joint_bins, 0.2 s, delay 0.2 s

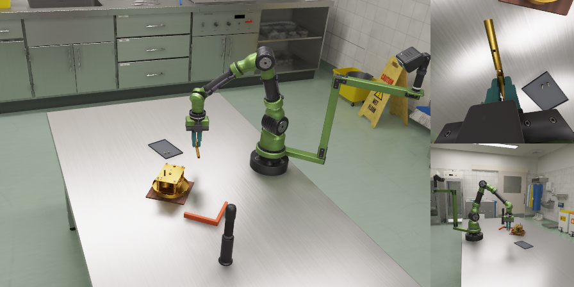R joints 28 14 -41 122 -3 57 -120, 138 -298 105, -1 1 -100, 48 -87 -1, 12. Camera 1715 333 1079, -82 -28 -50, -36 93 7

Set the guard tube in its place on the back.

118 138 132 104 125 148 152 22
